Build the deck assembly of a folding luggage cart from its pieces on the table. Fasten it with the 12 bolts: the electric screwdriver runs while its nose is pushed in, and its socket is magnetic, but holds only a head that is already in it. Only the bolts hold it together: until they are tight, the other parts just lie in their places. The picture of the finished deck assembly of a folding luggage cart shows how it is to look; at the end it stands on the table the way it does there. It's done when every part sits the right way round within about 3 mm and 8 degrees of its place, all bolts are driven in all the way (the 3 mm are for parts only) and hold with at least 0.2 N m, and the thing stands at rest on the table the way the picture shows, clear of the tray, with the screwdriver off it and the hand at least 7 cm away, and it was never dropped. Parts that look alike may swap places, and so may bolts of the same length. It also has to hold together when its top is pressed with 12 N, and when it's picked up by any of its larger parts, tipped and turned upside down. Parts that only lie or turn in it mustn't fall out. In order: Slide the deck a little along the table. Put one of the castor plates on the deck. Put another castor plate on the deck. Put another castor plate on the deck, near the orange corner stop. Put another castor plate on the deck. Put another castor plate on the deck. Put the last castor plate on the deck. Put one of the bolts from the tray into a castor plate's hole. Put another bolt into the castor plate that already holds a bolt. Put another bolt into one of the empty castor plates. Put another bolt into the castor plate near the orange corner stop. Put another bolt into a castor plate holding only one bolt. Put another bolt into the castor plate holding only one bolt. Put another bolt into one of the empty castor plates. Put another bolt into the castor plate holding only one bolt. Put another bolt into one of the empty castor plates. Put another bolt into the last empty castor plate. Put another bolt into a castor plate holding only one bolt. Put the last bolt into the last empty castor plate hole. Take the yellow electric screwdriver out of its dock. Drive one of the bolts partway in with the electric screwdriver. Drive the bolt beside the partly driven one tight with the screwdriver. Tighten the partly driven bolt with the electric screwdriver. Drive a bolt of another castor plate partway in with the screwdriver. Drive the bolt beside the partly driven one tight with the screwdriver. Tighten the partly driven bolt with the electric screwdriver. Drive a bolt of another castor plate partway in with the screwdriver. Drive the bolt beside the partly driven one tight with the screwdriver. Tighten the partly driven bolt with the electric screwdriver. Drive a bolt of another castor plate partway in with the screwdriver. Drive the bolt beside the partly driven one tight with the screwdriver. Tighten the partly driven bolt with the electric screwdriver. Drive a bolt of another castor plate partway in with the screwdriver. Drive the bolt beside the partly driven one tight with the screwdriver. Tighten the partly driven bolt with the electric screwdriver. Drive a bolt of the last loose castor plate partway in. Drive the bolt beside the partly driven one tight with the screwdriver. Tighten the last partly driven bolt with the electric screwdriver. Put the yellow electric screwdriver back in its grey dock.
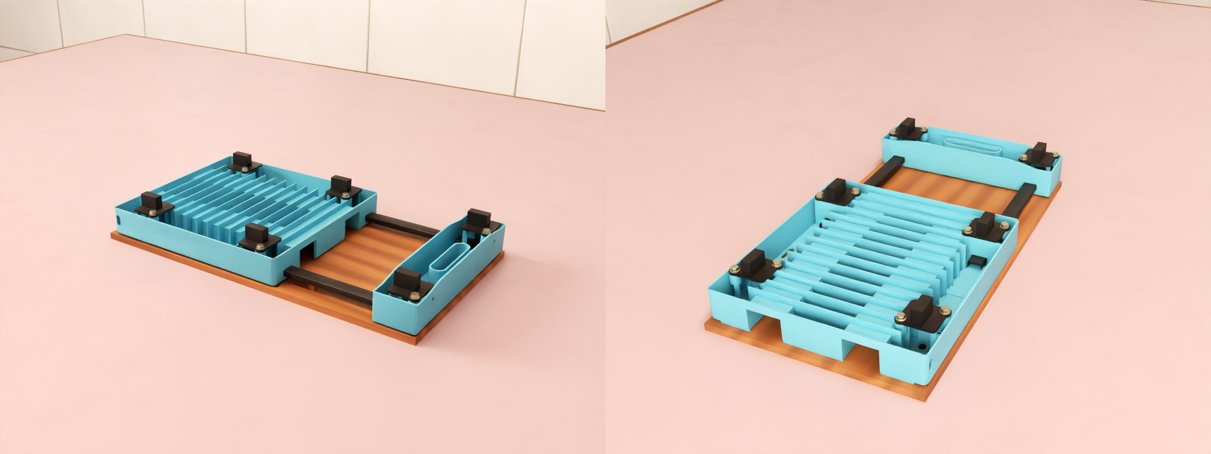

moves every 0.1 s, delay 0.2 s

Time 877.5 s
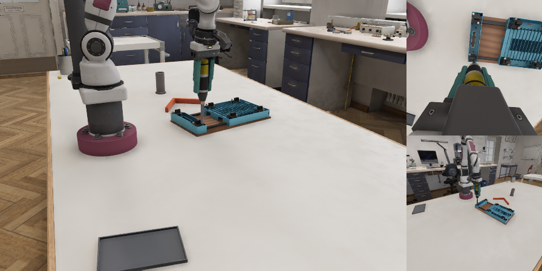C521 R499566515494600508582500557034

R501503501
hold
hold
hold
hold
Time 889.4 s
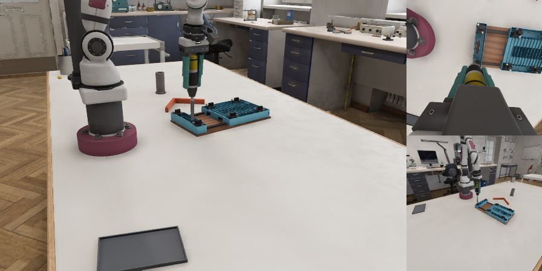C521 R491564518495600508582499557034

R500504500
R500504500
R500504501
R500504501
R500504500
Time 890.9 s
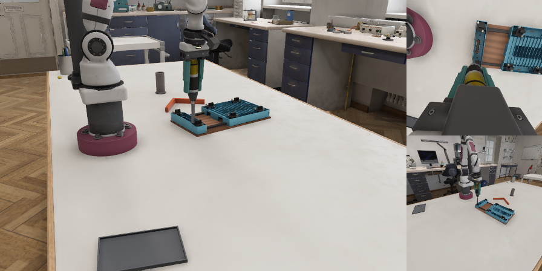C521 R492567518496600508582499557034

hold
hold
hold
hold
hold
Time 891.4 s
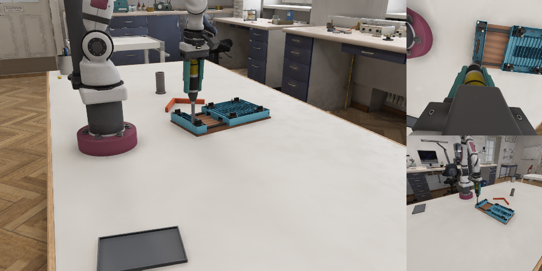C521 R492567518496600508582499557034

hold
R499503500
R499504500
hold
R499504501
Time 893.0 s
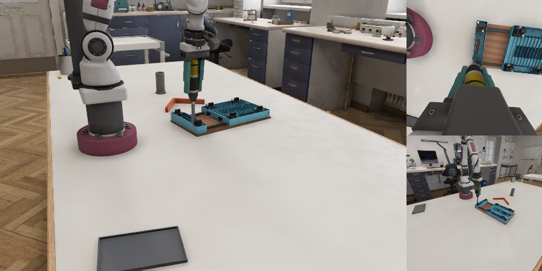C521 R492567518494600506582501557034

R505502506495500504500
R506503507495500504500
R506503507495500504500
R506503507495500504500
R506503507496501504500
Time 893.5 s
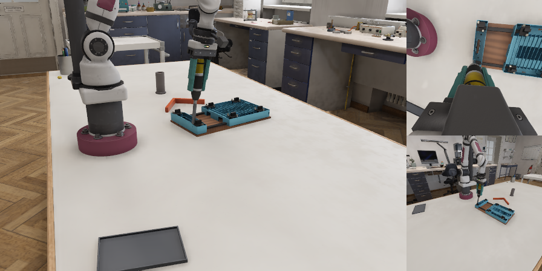C521 R495567521485599496581515556034

R506503507496501503500
R506503507496500503500
R506504507497500503500
R506504507497500503500
R506503506497500502500
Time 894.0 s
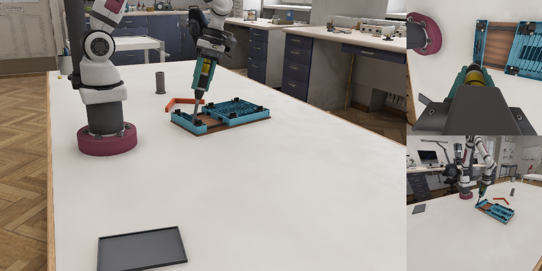C521 R497567524474595484579530553034

R505504506498500502500
R505504506498500502500
R505504506498500502500
R505503505499500501500
R503501503500500500500
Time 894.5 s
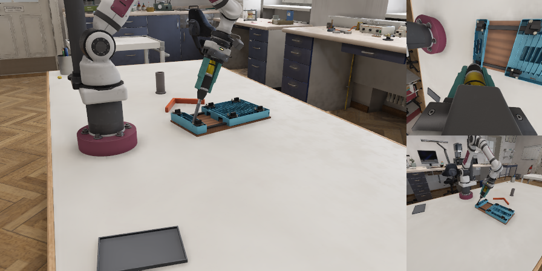C521 R500569526466591474576542549034

R501499501
R500496500
R499493498501500499500
R497488497503500498500
R497485496506500496500
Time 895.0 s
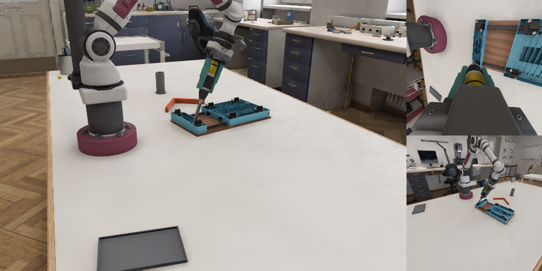C521 R501569528465590473575544549034

R501485498508500493500
R507488502509500492500
R515492509510500491500
R522494515510500491500
R528496519511500491500
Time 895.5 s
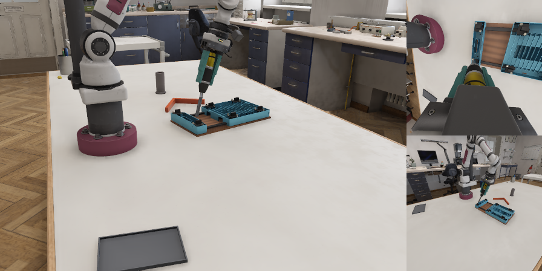C521 R501563527474595484579531553034

R530496521511500491500
R529497520510500492500
R524498516508500493500
R517499511506500494500
R510499506504500496500
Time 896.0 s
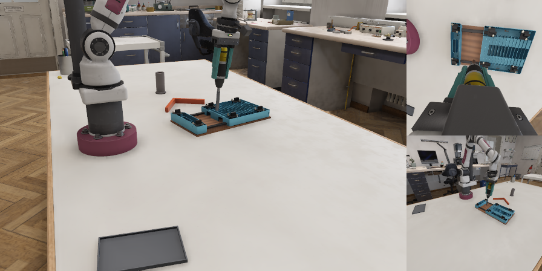C521 R515561536489599502582508556034

R504499503502500498500
R501499501
hold
hold
hold
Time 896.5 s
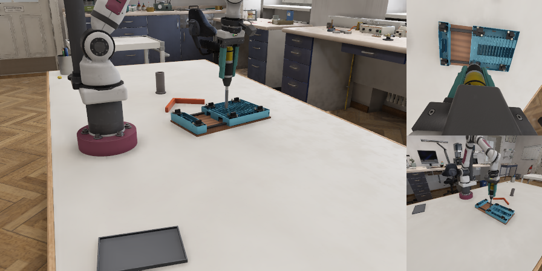C521 R519561539495600508582500557034

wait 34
R500500499
R499501495
R498503492
R497503491
R497503493
R499504496
R500505499
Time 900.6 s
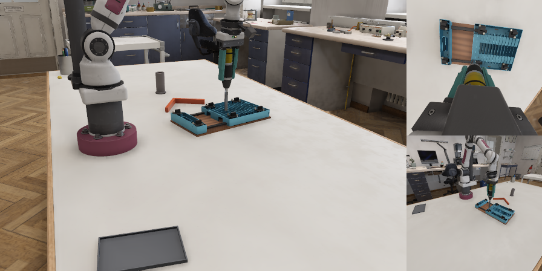C521 R519562536495600508582499557034

R500506500
R500505500
R501502501
R502500501
R502499501
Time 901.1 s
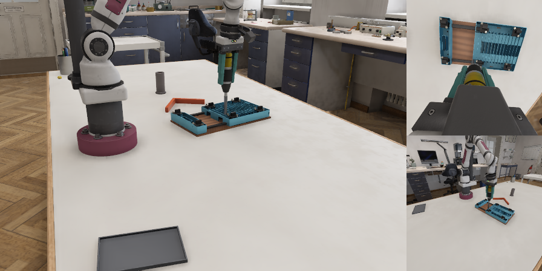C521 R518565535495600508582500557034

R502499501
R501498501
R501497500
R502496501
R502496501
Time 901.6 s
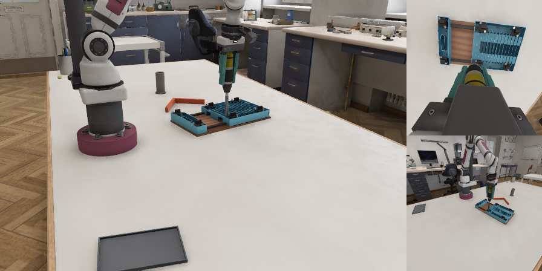C521 R519565536495600508582500557034

R503497502
R503499502
R502502501
R501503500
R501502500
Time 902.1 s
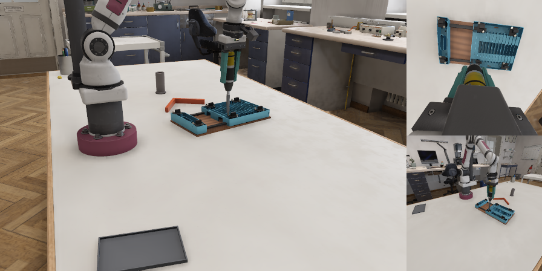C521 R521564537495600508582500557034

hold
R501502501500500500500
R502502501
R503502501
R503502501
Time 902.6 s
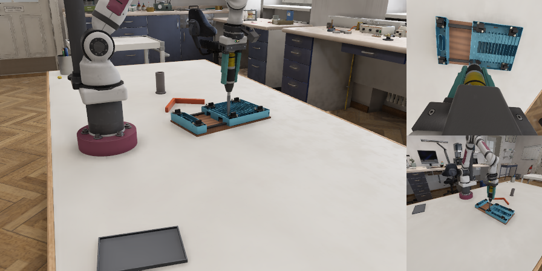C521 R521565537495599509582499557034

R504502502498500500500
R506503503497500502500
R508503504495500505500
R510504505494500507500
R510504505493500508500
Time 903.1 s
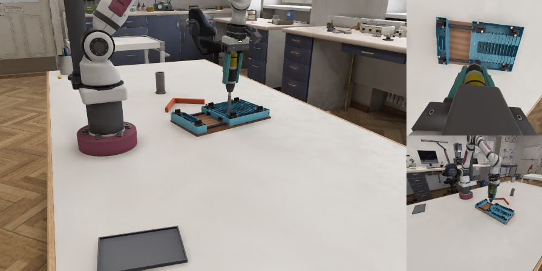C521 R522565538491599506582504557034

R508505504494500506500
R505505503497500502500
hold
R501500500
R501499500
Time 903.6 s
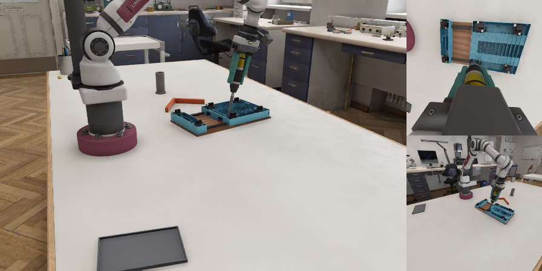C521 R526566540477597496581521555034

hold
hold
hold
hold
hold
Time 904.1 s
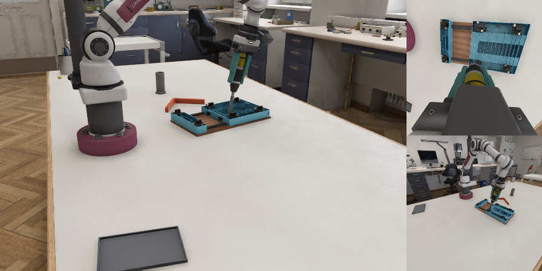C521 R526566540477597496581521556034

hold
hold
R499500499501500498500
R497500497503500496500
R495500496504500494500
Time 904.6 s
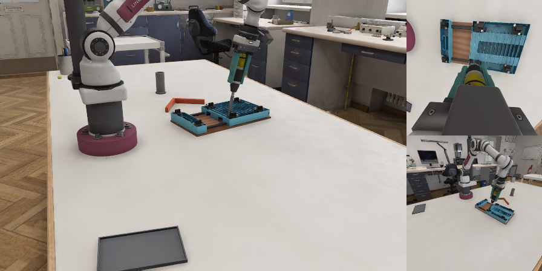C521 R526566540477597496581521556034

R493499496504500493500
R492499495504499493500
R492499495505499493500
R493500495505500493500
R494500496503501495500
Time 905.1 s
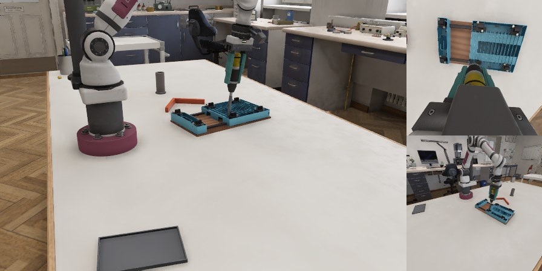C521 R523566538487599503582509557034

hold
R500501500500500500500
R501502500500499500500
R500504500
R500504500
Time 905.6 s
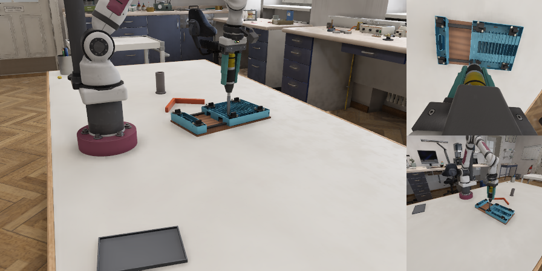C521 R521565537495600508583499556034

R500504500
hold
hold
hold
hold
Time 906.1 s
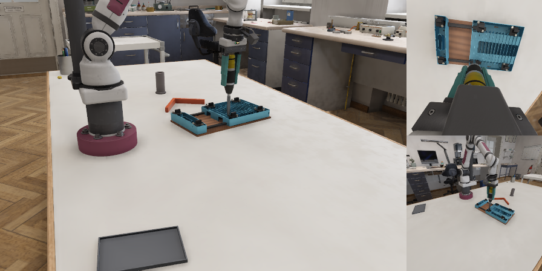C521 R521566537495600508582499557034

hold
hold
hold
hold
hold
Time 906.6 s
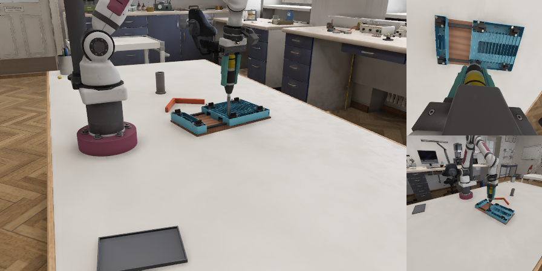C521 R521566537495600508582499557034

R500501500
R500499500
R500498500
hold
hold
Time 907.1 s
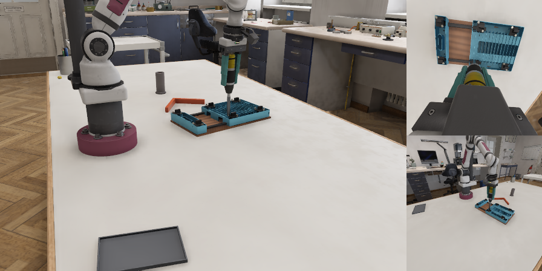C521 R521566537495600509582499557034

hold
hold
hold
hold
hold
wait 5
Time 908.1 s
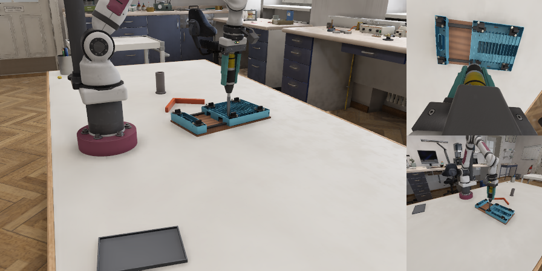C521 R521566537495600508582499557034

hold
hold
hold
hold
hold
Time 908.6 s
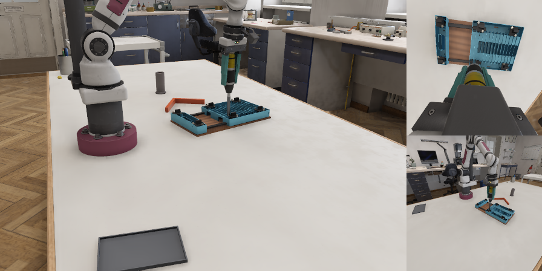C521 R521566537495600508582499557034

hold
hold
hold
hold
hold
